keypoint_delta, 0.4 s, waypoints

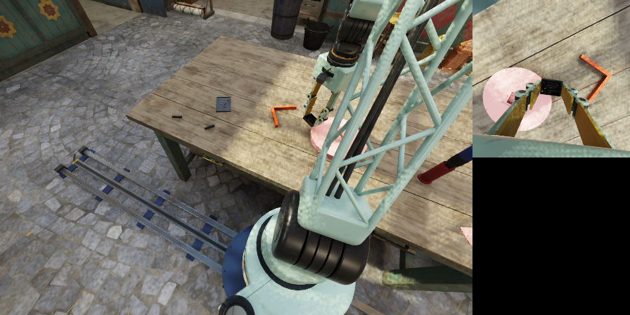R 331 558 591, -2 100 0, -48 -1 88, 58. Base. Camera 663, 0 83 56, 100 0 0

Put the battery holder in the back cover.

R582515464481499500524502496 B500500500
